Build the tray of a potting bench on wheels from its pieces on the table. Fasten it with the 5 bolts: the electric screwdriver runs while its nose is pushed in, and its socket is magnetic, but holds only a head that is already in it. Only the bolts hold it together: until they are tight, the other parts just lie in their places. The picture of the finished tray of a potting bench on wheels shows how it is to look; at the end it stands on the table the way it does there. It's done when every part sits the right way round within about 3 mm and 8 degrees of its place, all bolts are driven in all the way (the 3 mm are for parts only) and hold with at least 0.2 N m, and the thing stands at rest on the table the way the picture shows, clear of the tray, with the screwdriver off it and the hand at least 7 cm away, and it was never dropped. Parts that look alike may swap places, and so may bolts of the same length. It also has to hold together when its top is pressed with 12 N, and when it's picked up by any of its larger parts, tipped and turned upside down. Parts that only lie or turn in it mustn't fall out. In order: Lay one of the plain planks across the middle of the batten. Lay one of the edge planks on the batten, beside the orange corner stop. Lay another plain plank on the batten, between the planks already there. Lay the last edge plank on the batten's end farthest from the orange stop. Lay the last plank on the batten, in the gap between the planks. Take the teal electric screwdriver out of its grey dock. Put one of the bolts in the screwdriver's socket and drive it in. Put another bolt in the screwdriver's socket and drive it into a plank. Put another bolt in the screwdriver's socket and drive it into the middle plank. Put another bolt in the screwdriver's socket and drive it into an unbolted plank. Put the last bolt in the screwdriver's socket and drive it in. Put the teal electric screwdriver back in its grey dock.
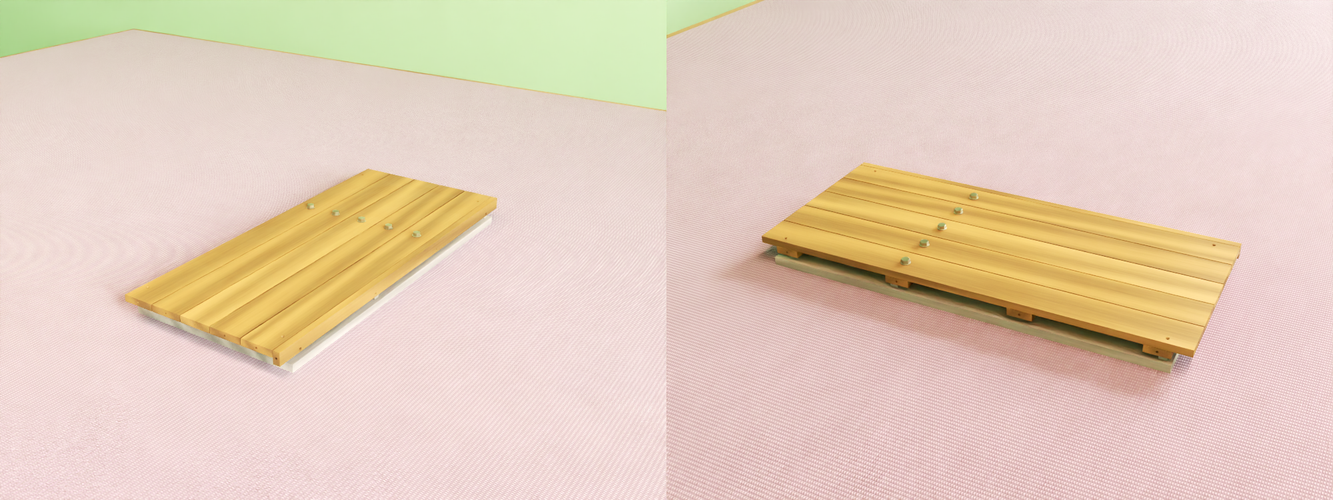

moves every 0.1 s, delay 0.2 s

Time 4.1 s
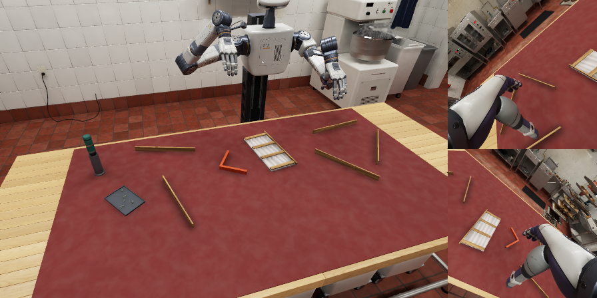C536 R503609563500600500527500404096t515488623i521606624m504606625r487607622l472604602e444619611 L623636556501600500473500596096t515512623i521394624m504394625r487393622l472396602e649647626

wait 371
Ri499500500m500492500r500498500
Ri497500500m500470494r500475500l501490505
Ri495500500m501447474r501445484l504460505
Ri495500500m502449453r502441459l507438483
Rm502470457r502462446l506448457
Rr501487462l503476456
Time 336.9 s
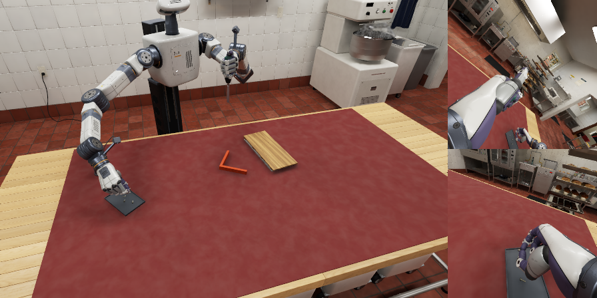C536 R401688441544589509540490409000t518541605i519554607m506545563r490543556l478542551e344638535 L487586514420502440440499580000t565405579i522454578m505456578r488456578l470448580e521638627

R522494520505493492500
R520494519505493492500e501502500
R519494517505494493500
R518494517505494493500
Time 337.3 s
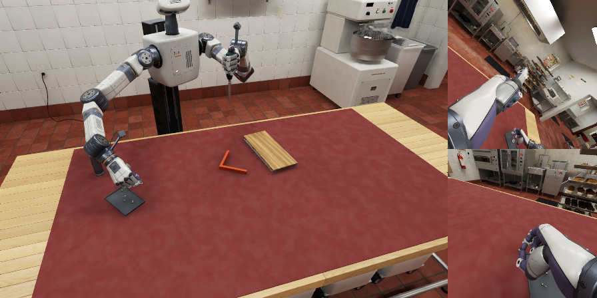C536 R411685450552584518546490412000t518541605i519554607m506545563r490543556l478542551e343639536 L488583515420502440440499580000t565405579i522454578m505456578r488456578l470448580e522636626

R519495517505494493500
R520495517506493493500 L500499500
R520495516506493493500t501504499
R520495516506493492500
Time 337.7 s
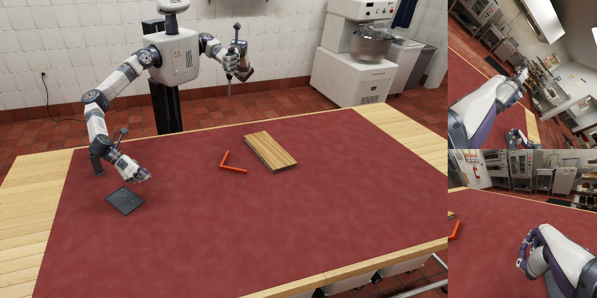C536 R419683457558577528553491416000t518541605i519554607m506545563r490543556l478542551e343640537 L488583515420502440440499580000t565405579i522454578m505456578r488456578l470448580e521636626

R520496517506493493500
R521496516507493493500
R522494515507493493500
R521495515507493493500
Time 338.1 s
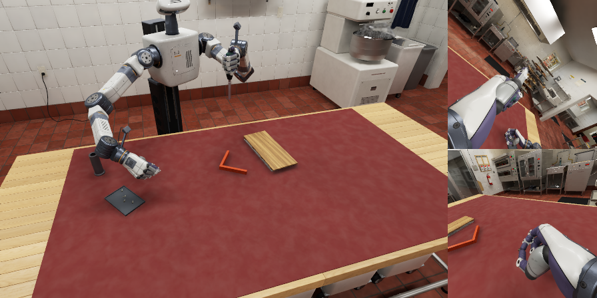C536 R427681464562568540560493420000t518541606i519554607m506545563r490543556l478542551e347644536 L488583515420502440440499580000t565405579i522454578m505456578r488456578l470448580e521636626

R520496516508492493500
R519495517508492492500
R521494518509492492500
R523494519509492493500
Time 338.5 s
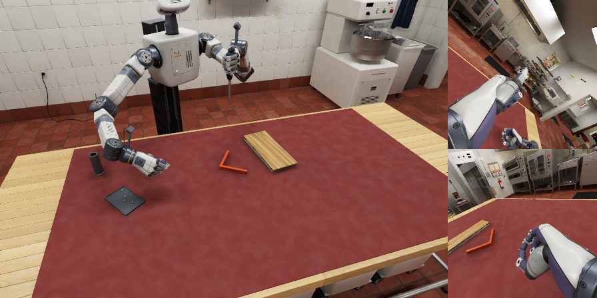C536 R436678470563558552567494426000t518541606i519554607m506545563r490543556l478542551e353648535 L488583515420502440440499580000t565405579i522454578m505456578r488456578l470448580e521636626

R525494520510491493500e518507496
R527495521510490493500 Le503498501
R529495521511490492500t501503498
R530495524512490492500
